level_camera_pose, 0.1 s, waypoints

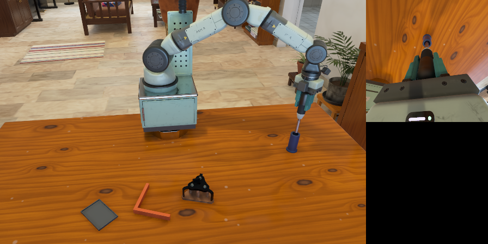R 480 587 1018, -1 100 0, 62 0 -78, 33. Camera 817, -1 55 84, 100 1 0
R620647505499600500562500422033

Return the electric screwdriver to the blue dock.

R620655505499600500561501421000
